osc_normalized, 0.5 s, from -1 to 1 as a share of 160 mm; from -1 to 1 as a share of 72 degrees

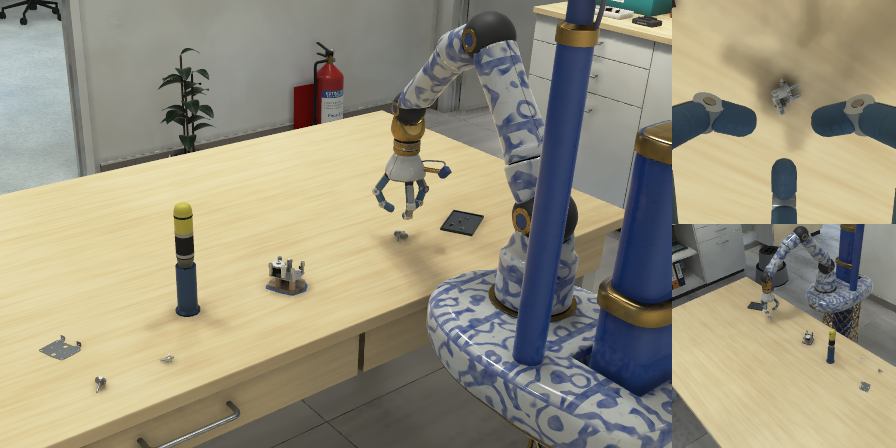R 508 -81 66, -1 0 -100, -3 100 0, 40, tips 0 -28 133, 24 14 133, -24 14 133. Base. Camera -785 1140 884, 71 -56 -43, -61 -79 3

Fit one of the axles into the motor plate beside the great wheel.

[0.067, -0.046, -0.094, -0.049, 0.089, 0.396, 0.44, 0.000, 0.000, 0.000, 0.000, 0.000, 0.000, 0.000, 0.000, 0.000, 0.000, 0.000, 0.000]
